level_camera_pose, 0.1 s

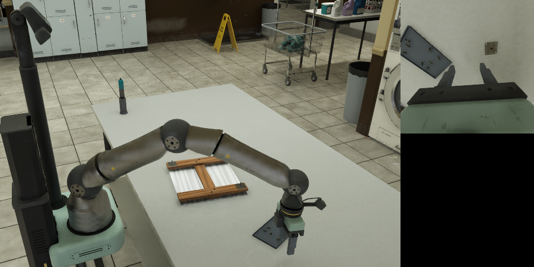R 271 843 916, 0 100 0, 16 0 -99, 60. Base. Camera 919, 0 45 89, 100 0 0
R568711479500600500516500401060 B500500500

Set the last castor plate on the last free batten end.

B500461500
